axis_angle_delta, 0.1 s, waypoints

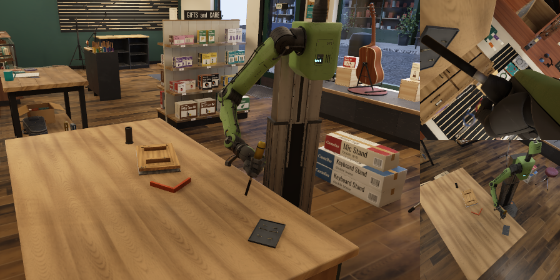R 473 -405 196, 91 -40 10, 41 88 -25, 0, tips 35 64 102, 20 39 66, 5 37 66, -9 35 60. Base. Camera 1628 -777 750, -92 17 -34, 18 98 1

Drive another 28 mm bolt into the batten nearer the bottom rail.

position: 7.1 -0.9 -1.5; rotation: 0.58 -0.28 -0.77 12.9; thumb: 0.0 0.1 -0.1; index: 0.0 0.8 -0.9; middle: 0.0 0.8 -0.6; ring: -0.1 0.7 -0.7
base: 0.0 0.0 0.0
